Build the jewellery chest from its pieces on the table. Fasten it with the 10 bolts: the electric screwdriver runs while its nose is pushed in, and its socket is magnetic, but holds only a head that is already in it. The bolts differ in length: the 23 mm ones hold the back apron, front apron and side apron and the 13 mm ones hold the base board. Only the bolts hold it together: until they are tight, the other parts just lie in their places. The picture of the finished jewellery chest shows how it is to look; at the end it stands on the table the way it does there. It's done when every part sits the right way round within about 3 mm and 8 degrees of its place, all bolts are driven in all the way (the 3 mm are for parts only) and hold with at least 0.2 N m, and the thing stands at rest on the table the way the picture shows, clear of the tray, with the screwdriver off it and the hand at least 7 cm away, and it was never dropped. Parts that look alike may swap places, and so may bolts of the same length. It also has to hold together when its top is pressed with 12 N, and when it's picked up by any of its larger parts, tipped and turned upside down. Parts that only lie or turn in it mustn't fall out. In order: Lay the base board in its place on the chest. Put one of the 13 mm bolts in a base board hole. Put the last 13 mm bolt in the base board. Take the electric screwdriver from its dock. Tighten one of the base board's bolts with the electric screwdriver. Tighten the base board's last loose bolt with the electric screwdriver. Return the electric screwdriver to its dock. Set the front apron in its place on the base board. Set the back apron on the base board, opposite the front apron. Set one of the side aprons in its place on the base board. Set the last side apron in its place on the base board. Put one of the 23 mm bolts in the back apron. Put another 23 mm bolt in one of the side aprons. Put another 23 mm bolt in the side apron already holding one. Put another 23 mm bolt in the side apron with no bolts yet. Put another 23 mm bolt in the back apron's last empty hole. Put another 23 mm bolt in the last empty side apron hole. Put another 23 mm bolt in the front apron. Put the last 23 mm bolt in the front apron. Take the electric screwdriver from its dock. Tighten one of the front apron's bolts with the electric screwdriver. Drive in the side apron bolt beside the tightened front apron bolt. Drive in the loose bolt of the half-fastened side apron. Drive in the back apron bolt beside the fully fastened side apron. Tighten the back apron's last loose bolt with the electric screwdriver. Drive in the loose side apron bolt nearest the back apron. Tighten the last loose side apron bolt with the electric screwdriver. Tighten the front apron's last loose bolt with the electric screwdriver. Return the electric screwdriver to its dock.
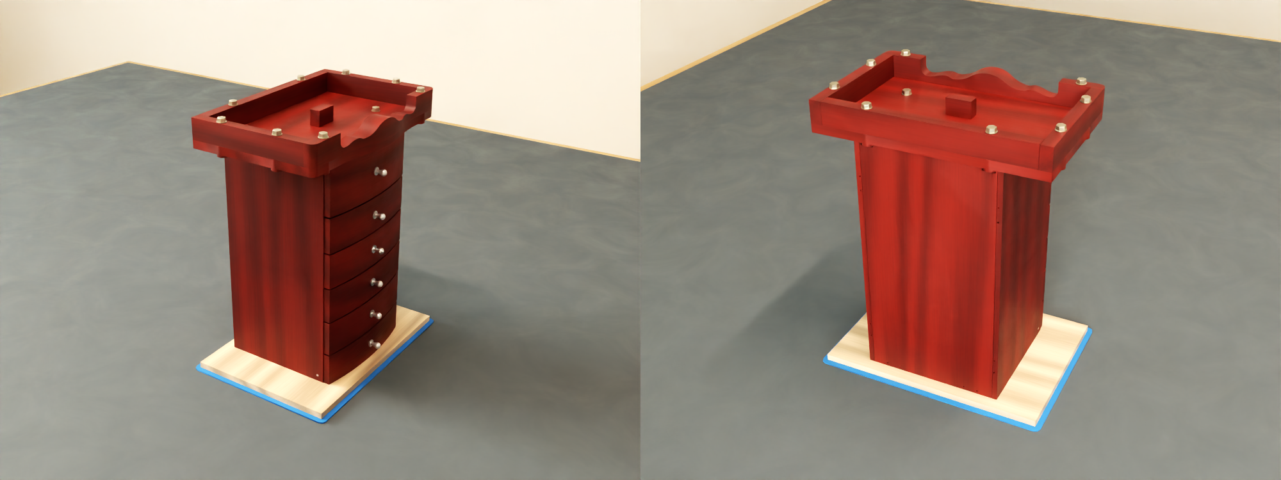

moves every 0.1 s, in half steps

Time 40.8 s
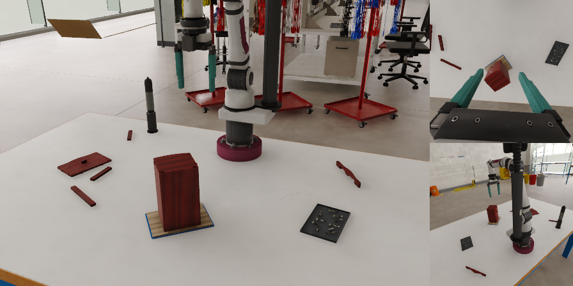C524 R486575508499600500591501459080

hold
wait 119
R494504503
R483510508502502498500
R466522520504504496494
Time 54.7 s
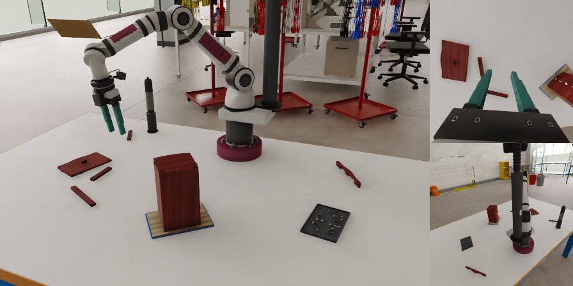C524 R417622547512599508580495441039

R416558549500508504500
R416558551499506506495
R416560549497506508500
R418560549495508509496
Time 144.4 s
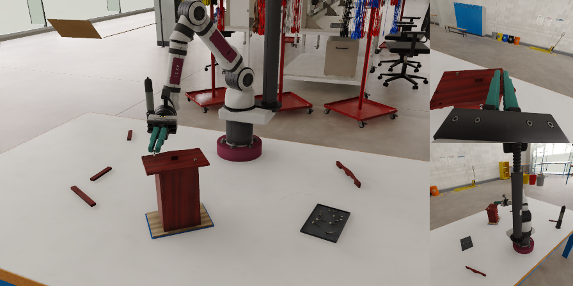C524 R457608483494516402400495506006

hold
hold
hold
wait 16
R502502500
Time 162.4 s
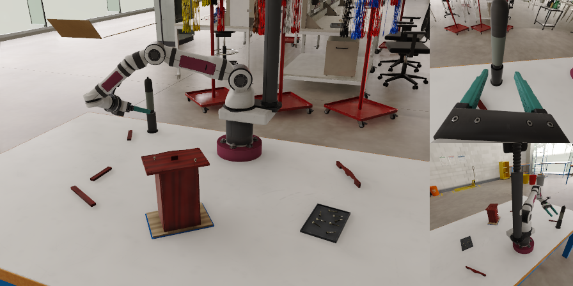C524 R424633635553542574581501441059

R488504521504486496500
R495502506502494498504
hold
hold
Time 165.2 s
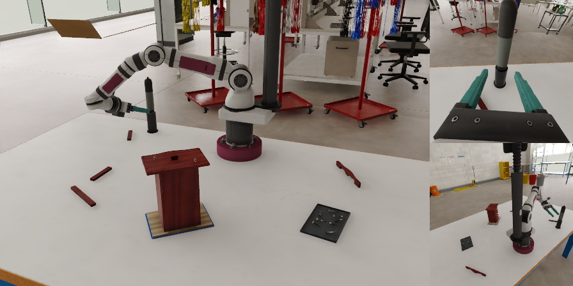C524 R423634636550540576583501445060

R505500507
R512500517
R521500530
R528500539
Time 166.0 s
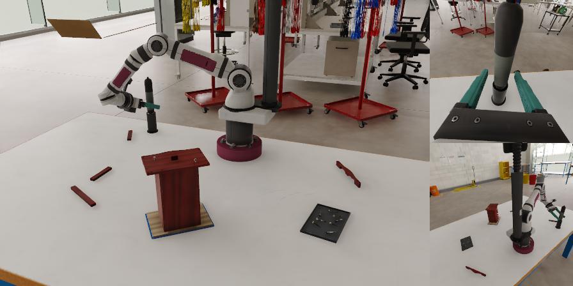C524 R432634650550540577583501445060

R512498519
R505498511
hold
hold
hold
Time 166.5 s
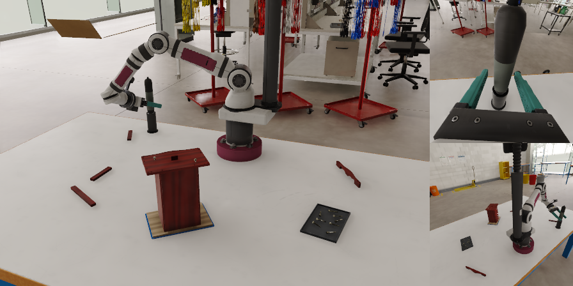C524 R433634652550540577584501445060

hold
hold
hold
hold
R502500500
hold
R500500500
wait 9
R500500500500500500460
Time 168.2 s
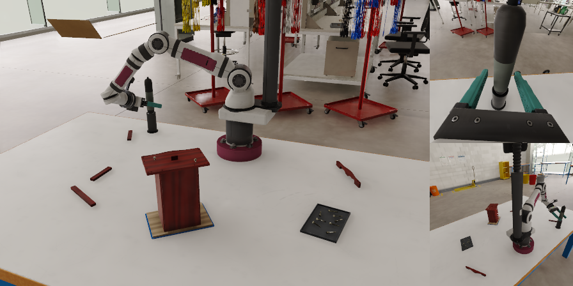C524 R433634652550540577584501445060

R500500500500500500460
R500500500500500500460
R500500500500500500460
R500500500500500500490
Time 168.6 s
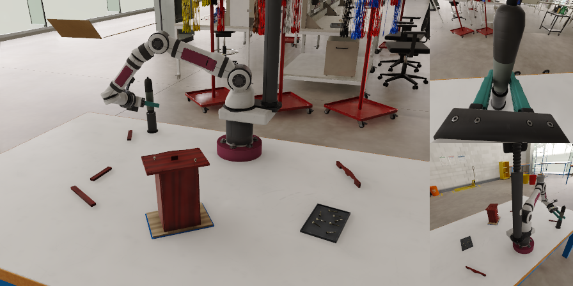C524 R433634651550540577584501445032

R500500500500500500490
R500496500500500500490
R500484500
R500464500
R498438500
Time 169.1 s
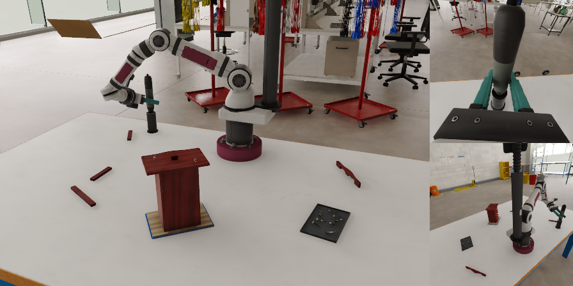C524 R433629651550541577584501445032

R498420500500502500500
R500410496
R504416486500506502500
R510432461499512508500
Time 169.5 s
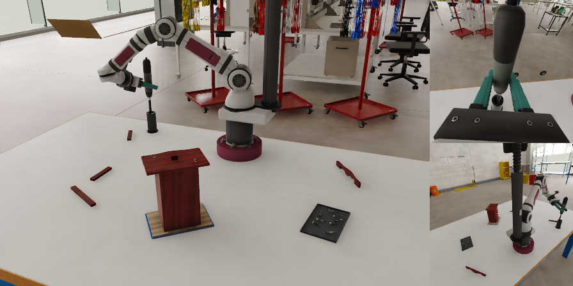C524 R433612649551542575582502443032

R517452436497522512500
R524472410494530515500
R526482394492536517500
R527488386490540519500
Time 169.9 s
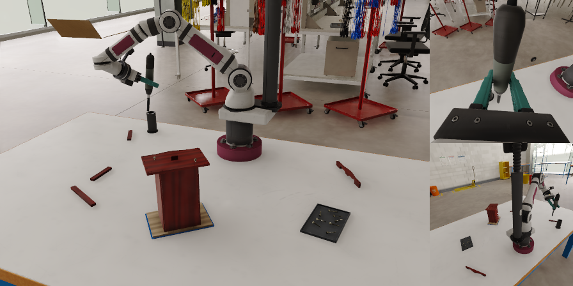C524 R438606631559552562569508428032

R527488384490540519500
R527488382490542517500
R525488382490542515500
R523486382489542513500
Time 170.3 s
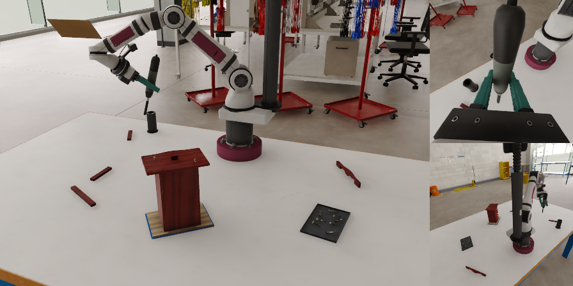C524 R443604610566562543548510413032

R523484380489542511500
R525482380489542509500
R523482382489542507500
R523480382489542505500
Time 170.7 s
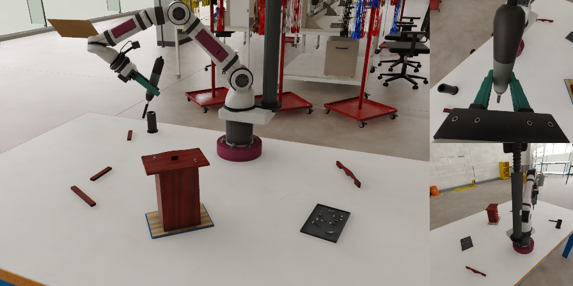C524 R448600583570570516517506402032

R521478382490542501500
R519476381490542499500
R517476383490542497500
R517476383491540495500
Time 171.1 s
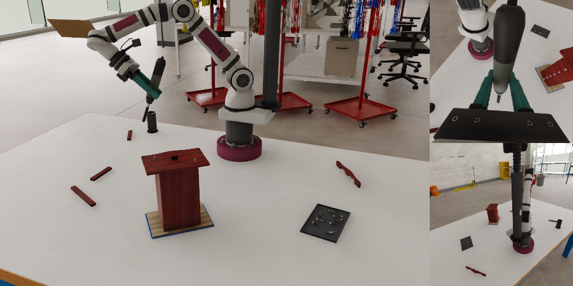C524 R452595560571570493489500401032

R515474383491538493500
R515472383489538491500
R515470383489536491500
R513468385491536489500
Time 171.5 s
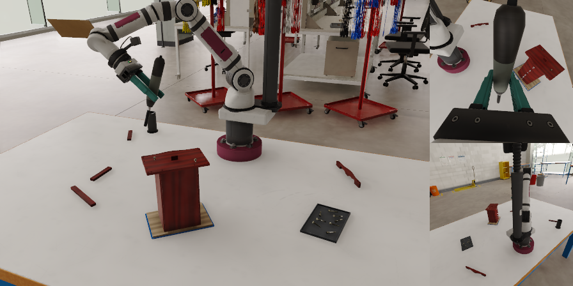C524 R455590536571564471466496406032

R511468384491536487500
R511470384489536487500
R511472383491534487500
R511470383491534487500
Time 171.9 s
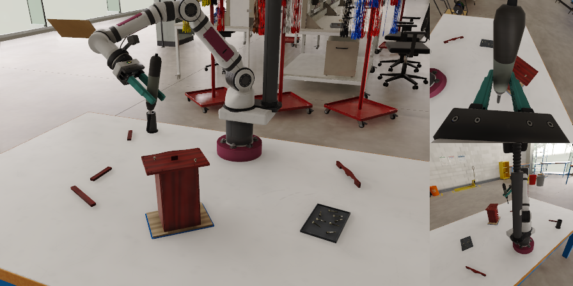C524 R458584513568556453445496416032

R509470386491534487500
R506472392491532487500
R505476398491530487500
R507478404491528487500
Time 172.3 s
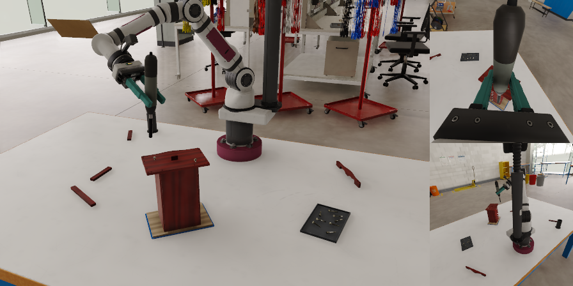C524 R460579491562548437430498429032

R505484416493526487500
R504492432493522489500
R502504450495518491500
R499518470497512494500
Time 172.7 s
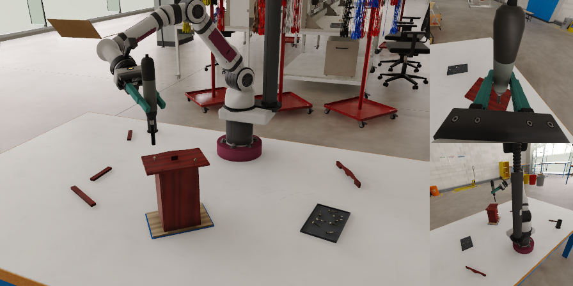C524 R461578479556542428421501439032

R500528486
R499526494
R498518498
hold
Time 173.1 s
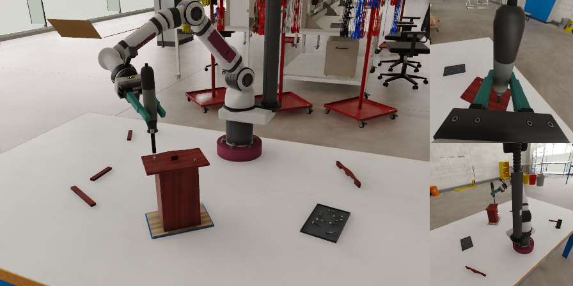C524 R461583477555541427420501440032

R500502502
hold
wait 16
R500500500
R500506500
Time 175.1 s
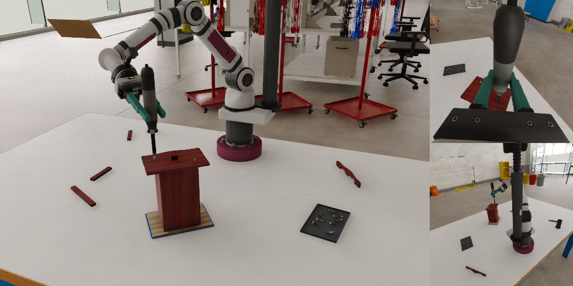C524 R461584478555541427420501440032

R500510498
R500512498
R500512500
R500512502
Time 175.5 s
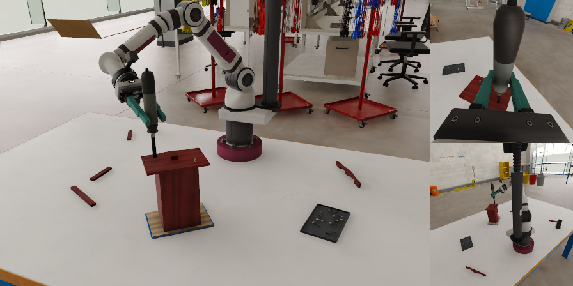C524 R461586477555540427420501440032

R500514502
R500516500
hold
hold
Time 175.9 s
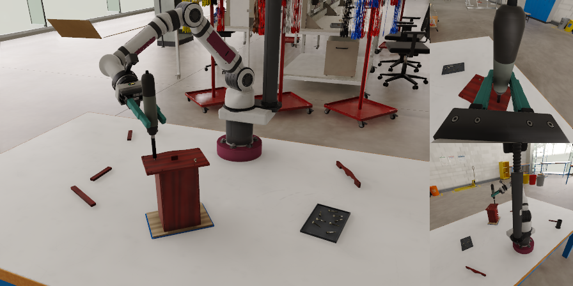C524 R461587477555540427420501440032

hold
R500508502
R500510502
R500512500
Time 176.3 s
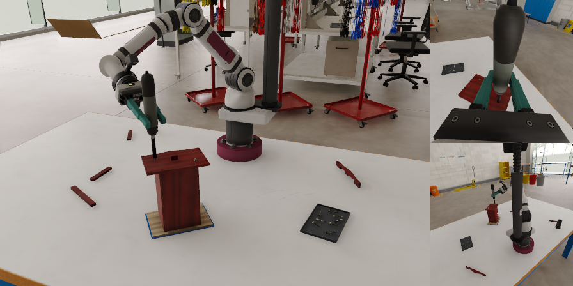C524 R461587477555540427420501440032

hold
hold
hold
R500512500
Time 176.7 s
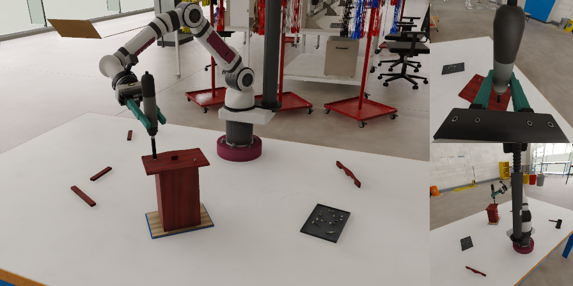C524 R461588477555540427420501440032

hold
hold
hold
hold
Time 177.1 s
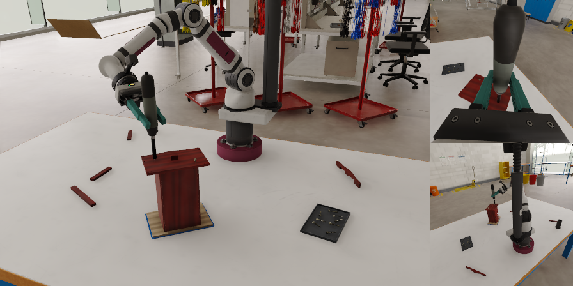C524 R461588477555540427420501440032

hold
hold
R502512502
hold
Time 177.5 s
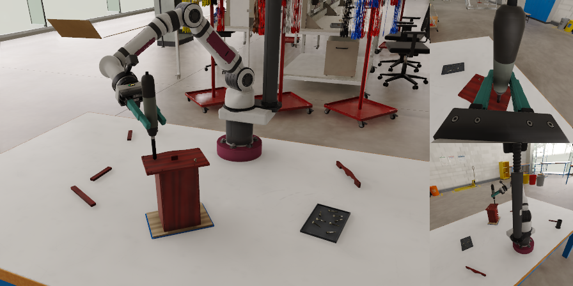C524 R461588477555540427420501440032

hold
R500510500
hold
R500512500
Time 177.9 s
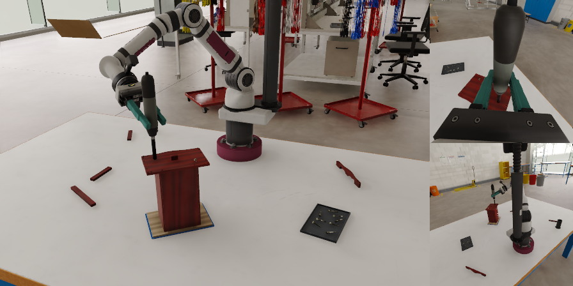C524 R461588477555540427420501440032

hold
hold
hold
hold
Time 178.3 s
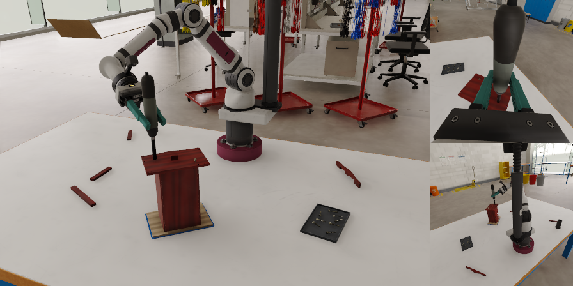C524 R461588477555540427420501440032

hold
R502512500
hold
hold
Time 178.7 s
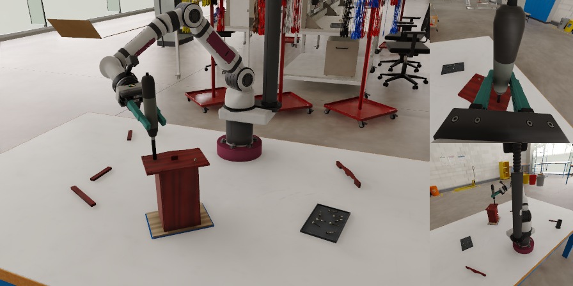C524 R461588477555540427420501440032

hold
hold
hold
hold
